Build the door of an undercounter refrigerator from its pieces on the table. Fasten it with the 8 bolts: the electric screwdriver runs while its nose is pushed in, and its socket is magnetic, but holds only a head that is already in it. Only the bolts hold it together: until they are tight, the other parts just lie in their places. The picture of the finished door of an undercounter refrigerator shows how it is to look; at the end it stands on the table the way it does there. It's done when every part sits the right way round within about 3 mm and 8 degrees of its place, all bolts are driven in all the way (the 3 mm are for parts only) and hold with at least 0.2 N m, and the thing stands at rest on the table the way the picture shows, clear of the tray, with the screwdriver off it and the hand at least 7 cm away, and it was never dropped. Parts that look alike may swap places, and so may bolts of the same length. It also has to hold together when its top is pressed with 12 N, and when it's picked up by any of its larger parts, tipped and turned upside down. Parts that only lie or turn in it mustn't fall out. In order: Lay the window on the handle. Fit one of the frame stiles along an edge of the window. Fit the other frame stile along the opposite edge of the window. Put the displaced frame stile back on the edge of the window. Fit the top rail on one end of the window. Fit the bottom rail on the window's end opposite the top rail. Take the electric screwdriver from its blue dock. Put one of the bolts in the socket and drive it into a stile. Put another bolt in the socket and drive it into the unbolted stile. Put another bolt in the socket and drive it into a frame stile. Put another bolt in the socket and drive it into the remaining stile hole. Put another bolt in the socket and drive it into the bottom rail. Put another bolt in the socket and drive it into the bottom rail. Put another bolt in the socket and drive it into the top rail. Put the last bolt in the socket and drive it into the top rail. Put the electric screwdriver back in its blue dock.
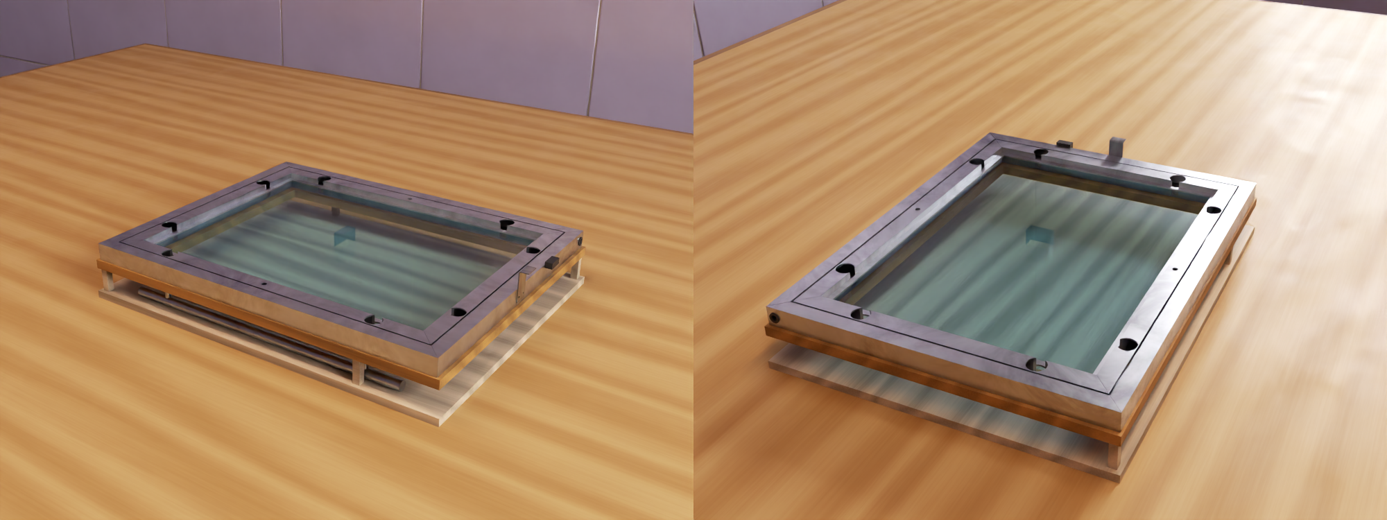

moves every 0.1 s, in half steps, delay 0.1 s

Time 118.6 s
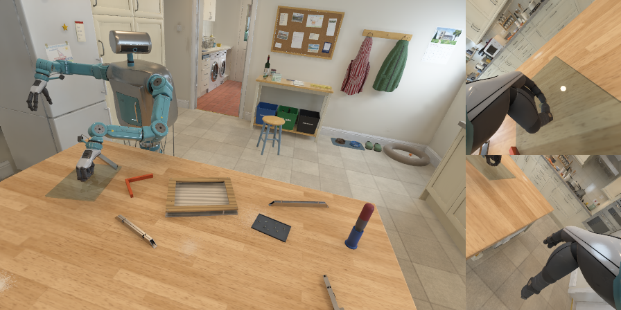C529 R248631581499600500490500401096t515488623i521606624m504606625e232596675 L361669469500600493499507600000t518464607i519446609m506455562e419637540

L570494503500472500500
L571492504500472500500
L571492504500470500500
L568494502501470498500
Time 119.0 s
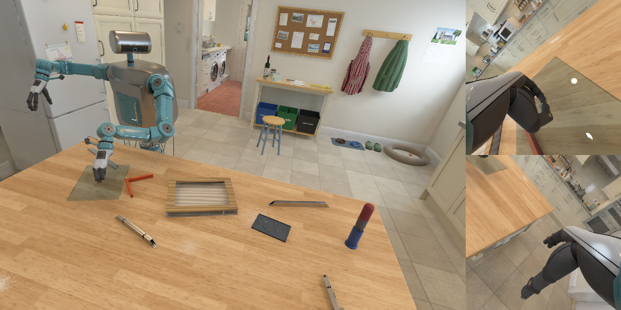C529 R248631581499600500490500401096t515488623i521606624m504606625e232596675 L376669469501600493477507597000t518464607i519446609m506455562e426638542

L568494502501470498500e530494504
L570490500500470500500
L571492502500470500500
L571492504500472500500
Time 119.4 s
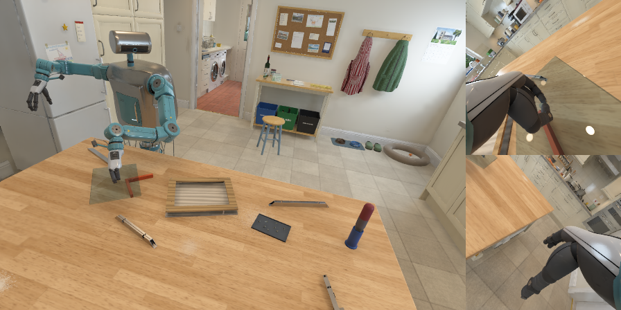C529 R248631581499600500490500401096t515488623i521606624m504606625e232596675 L390669469503600494456507590000t518464607i519446609m506455562e432637544

L571494504501472498500
L573492503500470500500
L571494504500470500500
L573492506500470500500
